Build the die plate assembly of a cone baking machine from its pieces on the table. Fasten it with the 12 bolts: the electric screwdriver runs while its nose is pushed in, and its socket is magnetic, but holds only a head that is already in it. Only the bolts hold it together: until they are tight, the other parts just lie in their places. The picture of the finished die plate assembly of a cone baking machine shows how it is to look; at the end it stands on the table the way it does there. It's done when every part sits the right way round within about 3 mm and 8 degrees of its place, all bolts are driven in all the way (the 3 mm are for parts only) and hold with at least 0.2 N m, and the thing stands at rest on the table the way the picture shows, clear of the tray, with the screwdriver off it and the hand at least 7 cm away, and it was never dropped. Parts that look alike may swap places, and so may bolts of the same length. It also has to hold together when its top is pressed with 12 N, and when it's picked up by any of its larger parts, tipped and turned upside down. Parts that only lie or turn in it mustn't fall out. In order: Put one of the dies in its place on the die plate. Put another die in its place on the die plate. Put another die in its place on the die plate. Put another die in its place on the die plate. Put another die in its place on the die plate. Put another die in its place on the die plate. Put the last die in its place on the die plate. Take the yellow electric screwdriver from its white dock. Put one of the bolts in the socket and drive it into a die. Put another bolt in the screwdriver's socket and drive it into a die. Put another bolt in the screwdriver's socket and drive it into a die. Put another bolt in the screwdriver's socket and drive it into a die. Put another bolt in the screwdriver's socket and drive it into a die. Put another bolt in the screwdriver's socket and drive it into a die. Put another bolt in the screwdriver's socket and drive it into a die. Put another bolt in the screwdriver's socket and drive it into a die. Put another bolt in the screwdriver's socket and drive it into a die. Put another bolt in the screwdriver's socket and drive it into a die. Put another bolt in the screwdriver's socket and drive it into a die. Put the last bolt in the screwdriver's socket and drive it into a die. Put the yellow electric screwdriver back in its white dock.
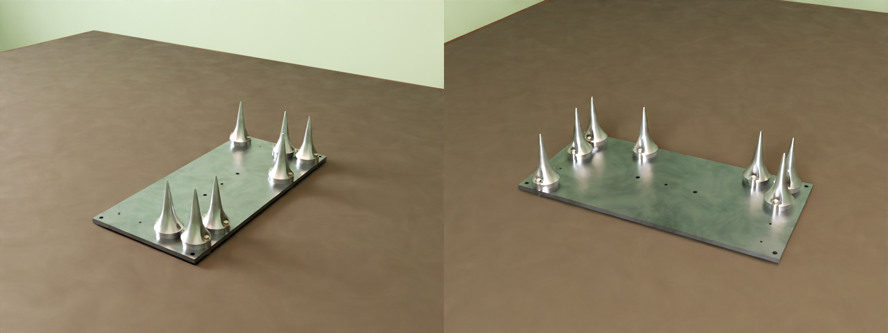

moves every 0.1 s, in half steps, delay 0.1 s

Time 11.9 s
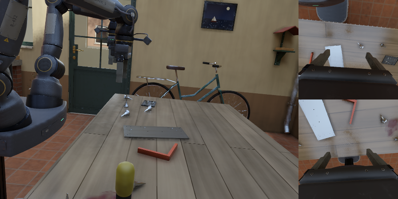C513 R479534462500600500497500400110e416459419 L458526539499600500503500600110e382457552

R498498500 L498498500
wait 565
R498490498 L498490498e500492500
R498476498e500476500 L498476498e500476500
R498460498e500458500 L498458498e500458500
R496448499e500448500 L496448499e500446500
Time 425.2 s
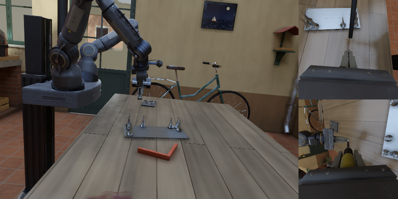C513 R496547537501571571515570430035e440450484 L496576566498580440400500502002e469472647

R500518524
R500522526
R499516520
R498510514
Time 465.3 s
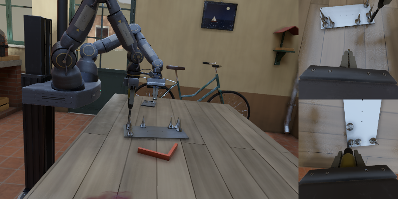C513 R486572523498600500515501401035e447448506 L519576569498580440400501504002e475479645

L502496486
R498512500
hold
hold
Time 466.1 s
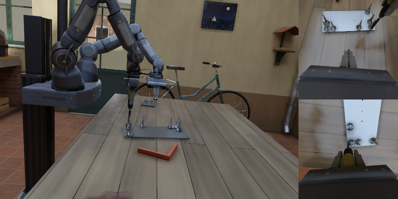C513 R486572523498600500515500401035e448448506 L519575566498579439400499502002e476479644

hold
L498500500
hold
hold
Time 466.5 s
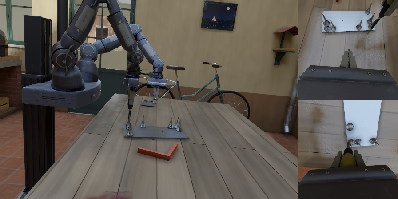C513 R486572523498600500515500401035e448448506 L519575566498579439400499502002e476480644

hold
hold
hold
hold
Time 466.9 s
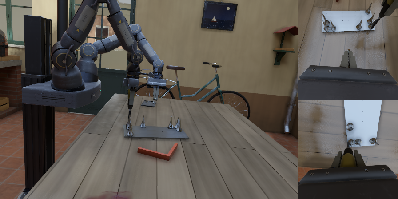C513 R486572523499600500515500401035e448448506 L519575566498579439400499502002e476480644

hold
hold
hold
hold
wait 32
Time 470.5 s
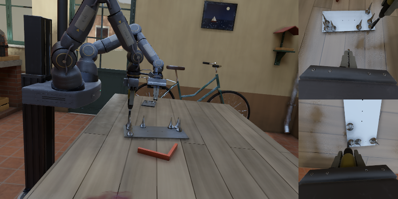C513 R486572523498600500515500401035e448448506 L519575566498579439400499502002e476480644

hold
hold
hold
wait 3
R498490498
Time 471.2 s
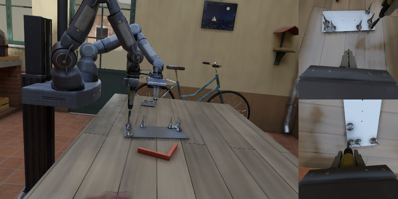C513 R486572523498600500515500401035e448448506 L519575566498579439400499502002e476480644

R498466498
R498436498500502498500
R498406502504500499500
R502398498514500500500
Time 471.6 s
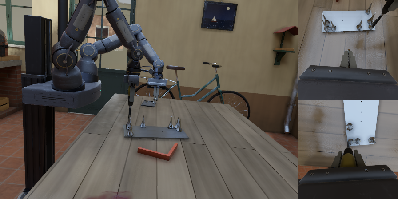C513 R486563522499600501514501401035e438443502 L519575566498579439400499502002e476479644

R511396492524500500500
R531420497535500500500
R555446509543500499500
R570470518549500500500
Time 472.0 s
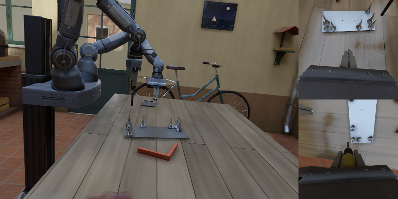C513 R491545522499598520514520403035e430442493 L519575566498579439400499502002e476479644

R576480521551500498500
R577488525549500496500
R578494533549502498500
R570502540541502499500
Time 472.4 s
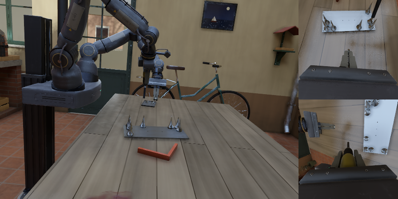C513 R507541527500585553515552416035e443450488 L519575566498579439400499502002e476479644

R563506547535500498500
R543512548523500498500
R520520540510500500500
R504516527
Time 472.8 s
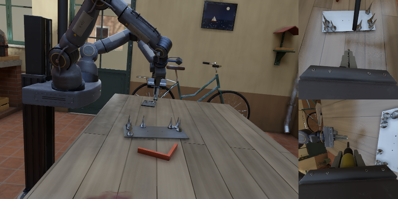C513 R519544536500572570515569429035e454458487 L519575566498579439400499502002e476479644

R498506514502500500500
hold
hold
hold
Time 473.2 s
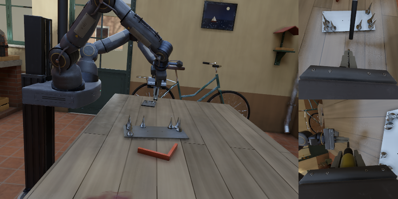C513 R519545538500571570514570430035e455458487 L519575566498579439400499502002e476479644

hold
hold
R498498500
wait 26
R498500502
R500512510
R503522521e520510513
R502522523
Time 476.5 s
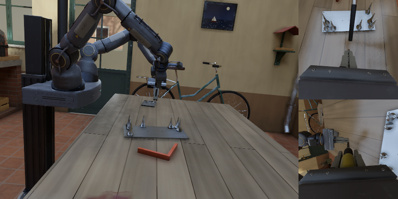C513 R519548540500571570514570430035e457459488 L519575566498579439400499502002e476479644

R499516518
R496510512
R496506510 L498496502
R498506510
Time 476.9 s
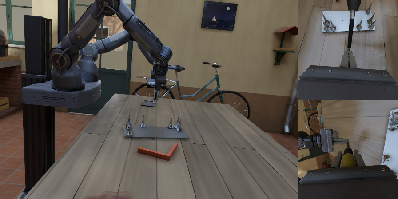C513 R519551543500571570515570430035e459461489 L519575566498579439400499502002e476479644

R498508510
R498508512
R496510513
R496506513
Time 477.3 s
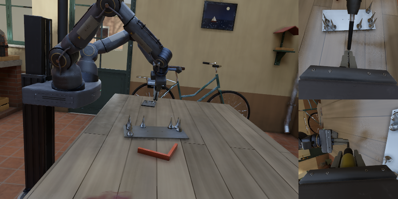C513 R519553545500571570515570430035e460461490 L519576567498580440400499502002e476479644

hold
R497502508 L497492491
R499502506
R498498500
